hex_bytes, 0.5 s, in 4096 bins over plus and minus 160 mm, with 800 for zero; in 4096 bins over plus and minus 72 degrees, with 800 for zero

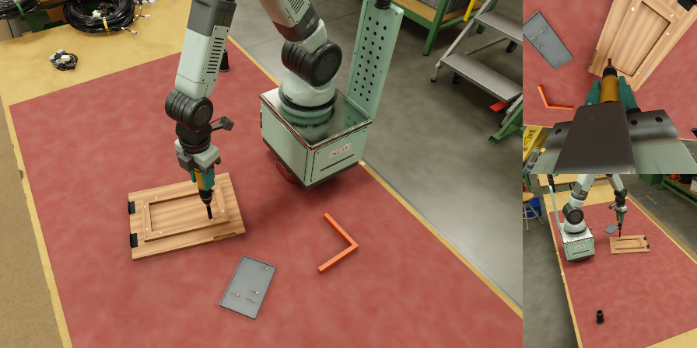R -151 723 607, 0 100 0, -79 0 61, 32. Camera 1690, -1 76 65, 100 1 0

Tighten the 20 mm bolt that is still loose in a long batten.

7F27F0827800800800FFF
